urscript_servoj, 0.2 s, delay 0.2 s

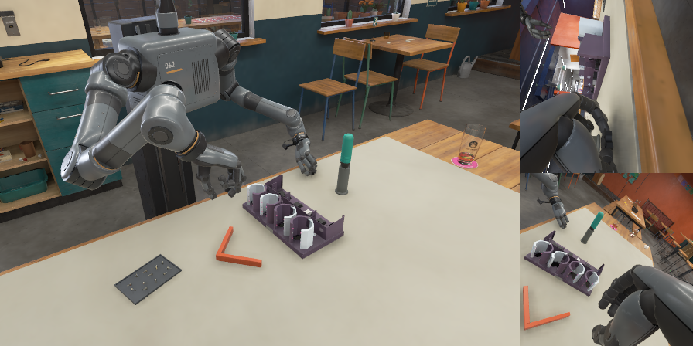R joints 27 45 2 109 82 -100 -34, 540 -260 293, 0 1 -100, 34 94 1, 23, tips 17 27 123, 25 66 125, 6 66 125, -13 40 67. L joints -36 30 9 116 91 -39 -118, 401 352 9, 71 10 -70, -33 92 -21, 9, tips 16 -29 107, 25 -64 108, 6 -45 64, -14 -43 56. Torso joints 682. Base. Camera 1042 -695 731, -57 64 -51, 75 66 -1
servoj([0.4723, 0.7868, 0.0361, 1.9082, 1.4335, -1.7462, -0.5873]) # right
rq_move(194) # right
set_thumb([0.017, 0.027, 0.123]) # right
set_index([0.025, 0.066, 0.125]) # right
set_middle([0.006, 0.066, 0.125]) # right
set_ring([-0.013, 0.040, 0.067]) # right
servoj([-0.6271, 0.5232, 0.1583, 2.0279, 1.5898, -0.6882, -2.0578]) # left
rq_move(232) # left
set_thumb([0.016, -0.029, 0.107]) # left
set_index([0.025, -0.064, 0.108]) # left
set_middle([0.006, -0.045, 0.064]) # left
set_ring([-0.014, -0.043, 0.056]) # left
set_torso([0.682])
set_base([0.000, 0.000, 0.0000])

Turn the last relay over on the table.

servoj([0.4732, 0.7865, 0.0351, 1.9063, 1.4329, -1.7457, -0.5882]) # right
rq_move(193) # right
set_index([0.025, 0.067, 0.125]) # right
set_ring([-0.013, 0.041, 0.067]) # right
servoj([-0.6053, 0.6349, 0.0935, 2.1436, 1.2962, -0.7160, -1.5206]) # left
rq_move(255) # left
set_thumb([0.018, -0.032, 0.106]) # left
set_index([0.025, -0.060, 0.107]) # left
set_middle([0.006, -0.045, 0.063]) # left
set_ring([-0.013, -0.042, 0.057]) # left
set_base([0.000, 0.000, 0.0005])
